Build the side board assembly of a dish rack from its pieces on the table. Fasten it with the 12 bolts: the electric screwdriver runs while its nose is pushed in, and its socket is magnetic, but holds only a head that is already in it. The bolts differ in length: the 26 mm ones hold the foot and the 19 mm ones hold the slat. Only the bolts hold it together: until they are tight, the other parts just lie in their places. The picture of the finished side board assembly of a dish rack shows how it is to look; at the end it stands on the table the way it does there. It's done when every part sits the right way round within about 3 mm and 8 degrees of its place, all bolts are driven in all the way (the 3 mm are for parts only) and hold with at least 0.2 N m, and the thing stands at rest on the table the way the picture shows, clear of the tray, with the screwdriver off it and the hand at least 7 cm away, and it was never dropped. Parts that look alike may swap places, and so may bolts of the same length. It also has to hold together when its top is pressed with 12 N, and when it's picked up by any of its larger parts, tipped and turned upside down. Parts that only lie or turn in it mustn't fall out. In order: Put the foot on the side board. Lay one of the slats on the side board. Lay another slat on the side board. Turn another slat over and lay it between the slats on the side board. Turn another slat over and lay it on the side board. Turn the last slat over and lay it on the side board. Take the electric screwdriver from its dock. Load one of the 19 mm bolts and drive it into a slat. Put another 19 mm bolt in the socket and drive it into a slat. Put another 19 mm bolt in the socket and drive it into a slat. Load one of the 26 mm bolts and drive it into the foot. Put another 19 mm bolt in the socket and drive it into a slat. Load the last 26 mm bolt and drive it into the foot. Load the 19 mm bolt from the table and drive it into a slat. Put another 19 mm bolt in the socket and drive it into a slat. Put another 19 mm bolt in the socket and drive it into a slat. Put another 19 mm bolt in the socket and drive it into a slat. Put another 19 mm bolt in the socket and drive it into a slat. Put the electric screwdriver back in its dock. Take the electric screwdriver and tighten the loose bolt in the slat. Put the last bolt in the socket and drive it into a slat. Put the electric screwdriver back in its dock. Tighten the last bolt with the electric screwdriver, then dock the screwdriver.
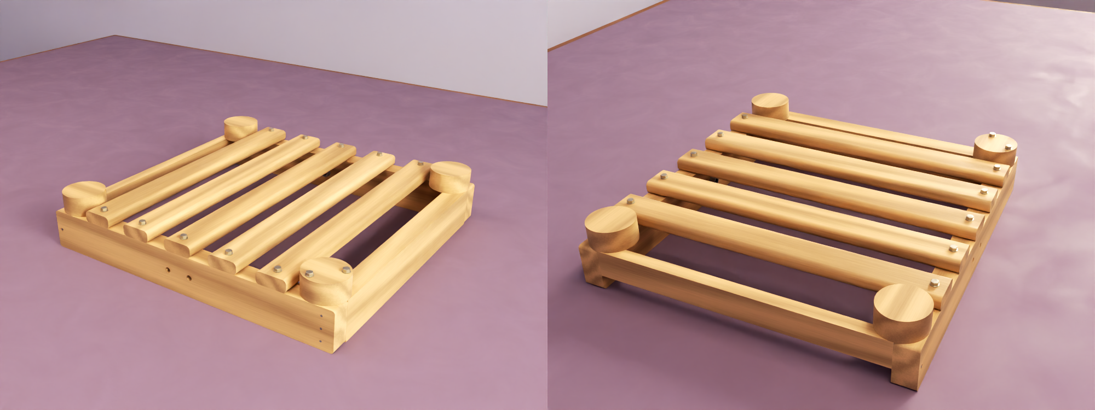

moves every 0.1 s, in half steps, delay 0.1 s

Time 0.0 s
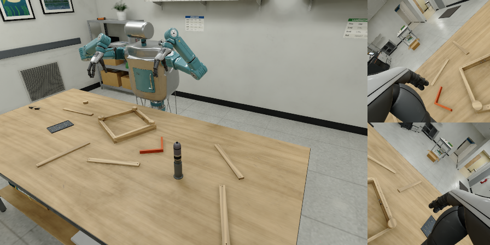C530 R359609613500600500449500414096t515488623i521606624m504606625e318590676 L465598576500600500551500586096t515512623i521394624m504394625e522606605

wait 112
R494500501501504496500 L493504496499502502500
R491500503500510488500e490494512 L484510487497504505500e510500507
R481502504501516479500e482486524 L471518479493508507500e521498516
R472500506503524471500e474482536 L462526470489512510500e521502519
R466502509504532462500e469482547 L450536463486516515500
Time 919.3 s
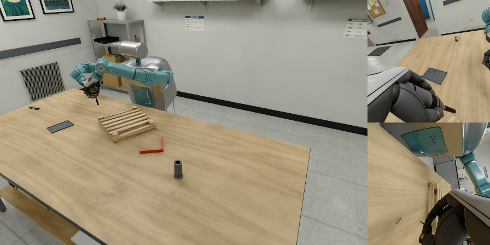C530 R326665639505584446600497505000t518539606i520551608m507545563e288630729 L354632587501593537597490524025t520473623i523432624m506433624e443611591

R510498511496484509500 L441502579534500510500
R508500510498488506500 L447508573531500508500
R507500507499492504500 L453514568526500508500
R502500504499496502500 L462518559522500507500e483524503
R502500501 L471518548517500507500
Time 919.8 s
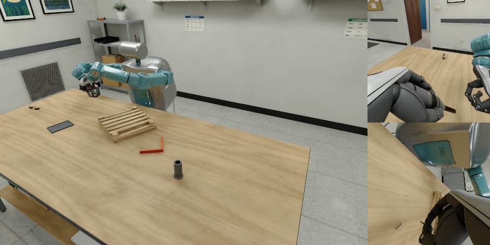C530 R329665642507583445598504519000t518539606i520551608m507545563e288630729 L339633608494579561597491521025t520473623i523432624m506433624e433618593

L480516535509500504500
L487516523506500502500
L495512516
L499508509
L501502503
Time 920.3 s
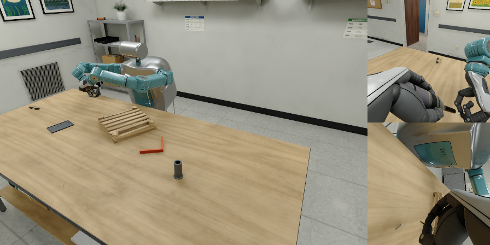C530 R329665642507583445598504519000t518539606i520551608m507545563e288630729 L334637617492572569598492520025t520473623i523432624m506433624e431622593

L500500500
hold
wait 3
Lt502469487
hold
hold
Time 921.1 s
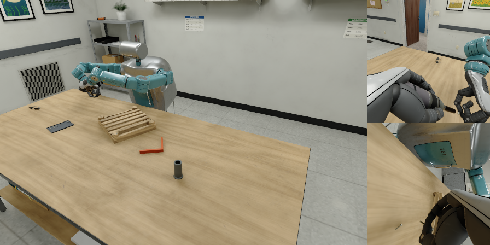C530 R329665642507583445598504519000t518539606i520551608m507545563e288630729 L334638617492572569598492520025t520473623i523432624m506433624e431623593

hold
hold
Lt501469487
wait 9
Rt500504497
hold
hold
hold
hold
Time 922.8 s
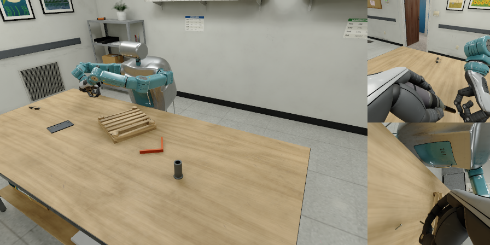C530 R329665642507583445598504519000t518539606i520551608m507545563e288630729 L334638617492572569598492520025t520473623i523432624m506433624e431623593

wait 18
L501500503
L500504507
L501508510
L500512512
L498512513
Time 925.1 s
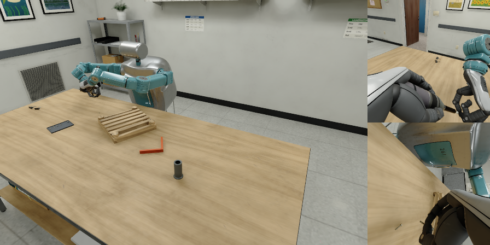C530 R329665642507583445598504519000t518539606i520551608m507545563e288630729 L334639619492572569598492520025t520473623i523432624m506433624e432623593

L498510513
L499508509
R500498500 L498508506
L499506504
L499504504t500469488
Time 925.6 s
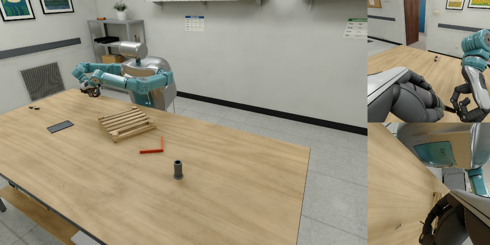C530 R329664642507583445598504519000t518539606i520551608m507545563e288630729 L334642622492572569598492520025t520473623i523432624m506433624e432625592

L499502502
hold
hold
Lt501469487
hold
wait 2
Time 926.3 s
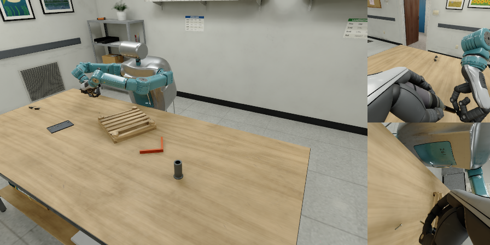C530 R329664642507583445598504519000t518539606i520551608m507545563e288630729 L333643622492572569598492520025t520473623i523432624m506433624e432625592

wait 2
L499500502496514514500
L499500502491532532500
L499500502489544543500
L498498503489546546500
L499498504489546546500
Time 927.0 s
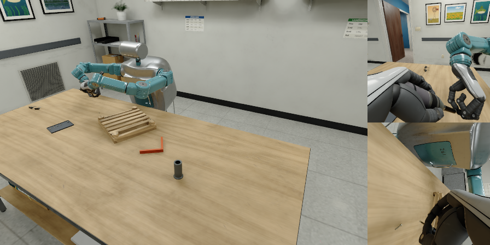C530 R329665642507583445598504519000t518538606i520551608m507545563e288630729 L333643622491575566599516496025t520473623i523432624m506433624e430632593

L501500503488546544500e471528519
L501500503491534532500
L502500501
L503502499502490489500
L501502498508468469500
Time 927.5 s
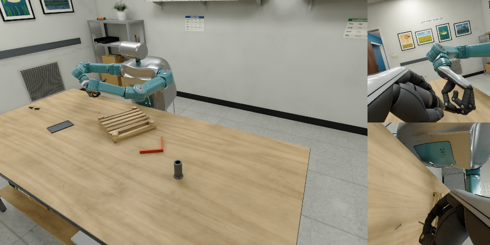C530 R329665642507583445598504519000t518539605i520551608m507545563e288630729 L333643623489576564587539469025t520473623i523432624m506433624e424639596

L500502500511456457500
L499500502511454454500
L498500503511452454500e520444492
L498500503512452453500
L501498503512452453500
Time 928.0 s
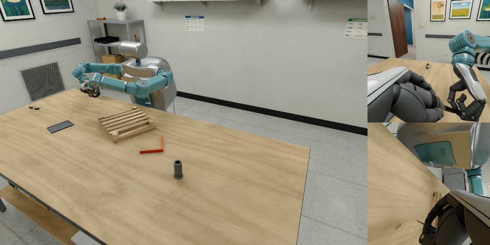C530 R329664642507583445598504519000t518538605i520551608m507545563e288629729 L333644623491573567599503510025t520473623i523432624m506433624e431631593

L502500501511454454500
L503500502511454454500
L504498501511452454500e488440518
L503498499512452453500
L502500497511454454500
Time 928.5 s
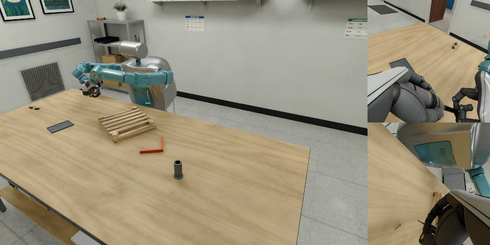C530 R329664642507583445598504519000t518539605i520551608m507545563e288629729 L334644624491569572579460547025t520473623i523432625m506433624e430616595

Rt501504498 L501500498507468467500
L500500500
L498500499496510509500
L497498501491532532500
L499498502488544544500
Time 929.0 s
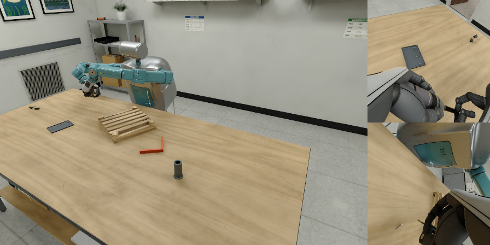C530 R329665642507583445598504519000t518539605i520551608m507545563e288630729 L333644623491568573567449555025t520473623i523432625m506433624e426611599

Rt500504499 L500498500487548546500e524542475
L500498500487548546500
Ri501495497 L500498500489546546500
L501496496493532533500
L502490489496514514500
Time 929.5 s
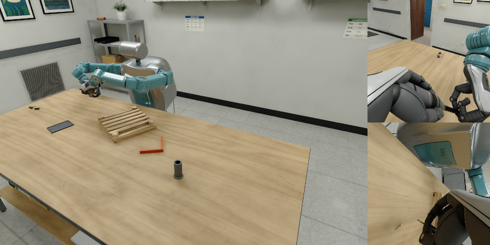C530 R329665642507583445598504519000t518539606i520551608m507545563e288630729 L333644623492572569597489523025t520473623i523432625m506433624e431623593

L503486488
L503486488
L504486486500500500500
L505482484
L505480482
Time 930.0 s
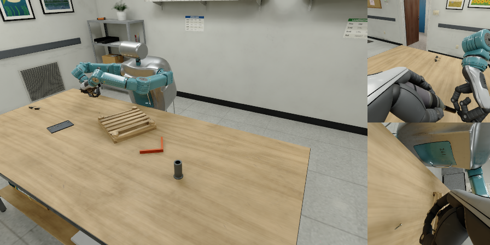C530 R329664642507583445598504519000t517539606i520551608m507545563e288630729 L334641620492573568598492520025t520473623i523432625m506433624e432624592

L501482479
R500502500t501504498 L498488484
hold
hold
hold
